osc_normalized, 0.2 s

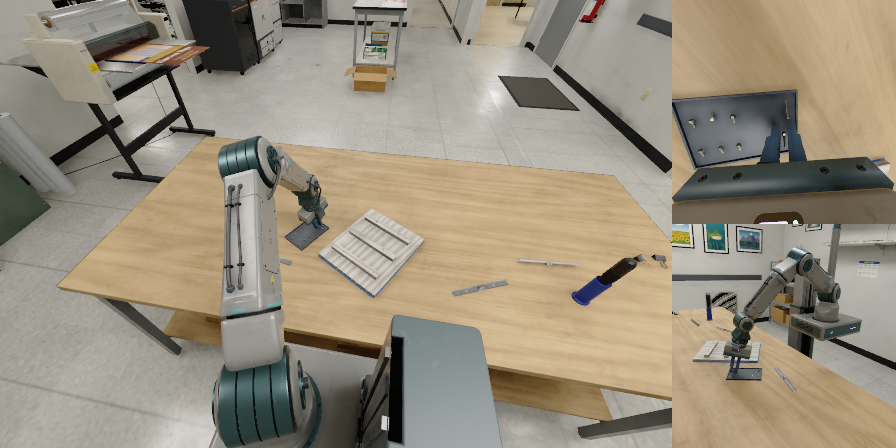R 132 -623 18, -10 -18 -98, -48 -85 20, 10. Base. Head -80 47. Camera -63 71 781, 12 -67 -73, -98 -17 0

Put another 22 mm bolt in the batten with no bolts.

[0.000, 0.004, 0.023, 0.011, 0.016, -0.014, 0.82, 0.000, 0.000, 0.000, 0.000, 0.000]
